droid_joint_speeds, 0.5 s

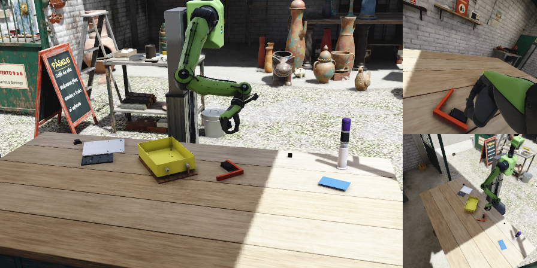R joints -14 44 101 -107 141, 288 -533 907, 15 -31 -94, -68 -73 13, 0, tips 19 41 105, 19 53 107, 6 45 62, -10 44 56. Torso joints 829. Base. Camera 632 -2218 1590, -26 89 -37, 96 26 -3

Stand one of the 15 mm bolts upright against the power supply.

[-0.08, 0.03, -0.02, 0.01, 0.11, 1.00, -0.002, 0.000, -0.002, 0.000, 0.000, 0.000, 0.000, 0.000, 0.000, 0.000, 0.000, 0.000, 0.000, 0.000, 0.000, -0.002]
